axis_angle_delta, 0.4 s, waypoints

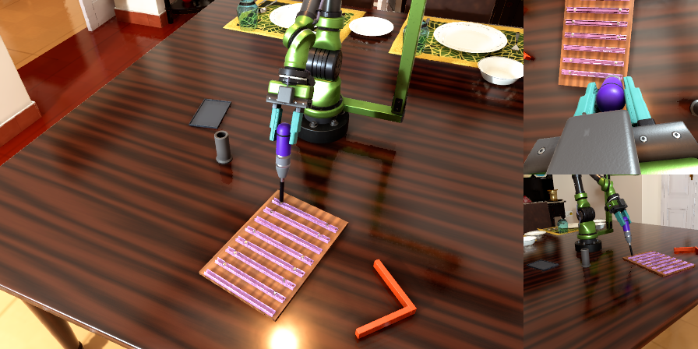R 319 11 193, 54 4 -84, 5 -100 -1, 36. Camera 1064 321 819, -66 -33 -68, -41 91 -4

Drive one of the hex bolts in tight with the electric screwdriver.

position: 0.0 -0.2 -0.4; rotation: 0.86 0.50 -0.02 0.5; gripper: 0.0
